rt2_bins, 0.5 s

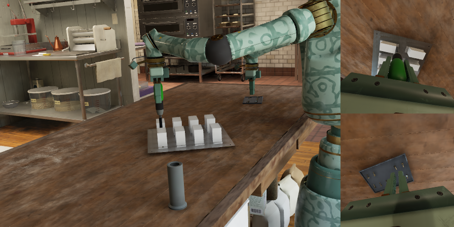R 512 -404 40, 0 0 -100, 14 -99 0, 9. L 588 377 174, 0 1 -100, 57 -82 0, 34. Base. Camera -202 1546 476, 52 -82 -25, -85 -52 -7

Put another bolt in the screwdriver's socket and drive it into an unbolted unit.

0 128 128 128 128 128 128 233 129 128 127 128 128 128 253 128 128 128
